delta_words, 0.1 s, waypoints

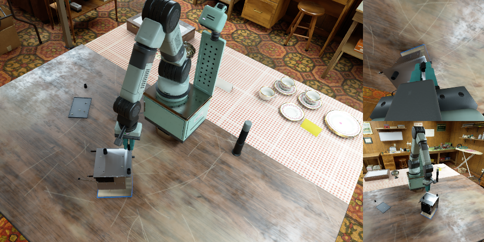R -112 976 716, 0 100 0, 100 0 -8, 14. Camera 1198, 8 75 66, 99 -10 0

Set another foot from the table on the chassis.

R down 6 away 1 close 14
